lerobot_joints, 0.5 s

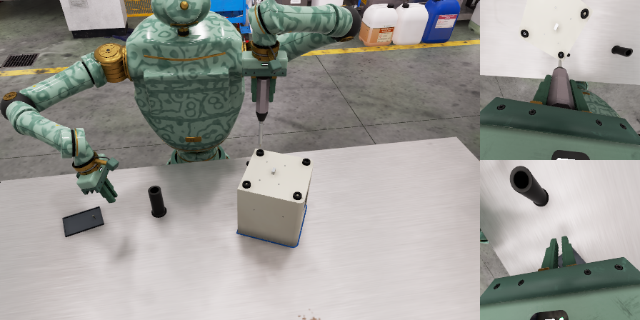R joints 86 59 -76 113 -119 96 120, 481 -230 867, 2 26 -96, 99 -13 -2, 9. L joints 152 48 -103 111 -96 126 13, 403 216 1138, -1 0 -100, -9 -100 0, 33. Torso joints 226. Base. Camera 1255 89 1667, -75 6 -66, 8 100 0
{"right_j1.pos": 86.4, "right_j2.pos": 59.4, "right_j3.pos": -75.8, "right_j4.pos": 113.4, "right_j5.pos": -118.6, "right_j6.pos": 95.9, "right_j7.pos": 120.3, "right_grip.pos": 8, "left_j1.pos": 152.2, "left_j2.pos": 47.9, "left_j3.pos": -102.7, "left_j4.pos": 110.8, "left_j5.pos": -95.6, "left_j6.pos": 126.4, "left_j7.pos": 13.4, "left_grip.pos": 30, "t1.pos": 225.9, "forward.pos": 0.0, "left.pos": 0.0, "turn_left.pos": 0.0}

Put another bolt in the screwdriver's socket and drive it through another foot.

{"right_j1.pos": 84.4, "right_j2.pos": 60.3, "right_j3.pos": -79.0, "right_j4.pos": 111.9, "right_j5.pos": -130.5, "right_j6.pos": 102.9, "right_j7.pos": 145.1, "right_grip.pos": 9, "left_j1.pos": 152.3, "left_j2.pos": 47.9, "left_j3.pos": -102.6, "left_j4.pos": 110.7, "left_j5.pos": -95.5, "left_j6.pos": 126.5, "left_j7.pos": 13.3, "left_grip.pos": 21, "t1.pos": 226.0, "forward.pos": 0.0, "left.pos": 0.0, "turn_left.pos": 0.0}
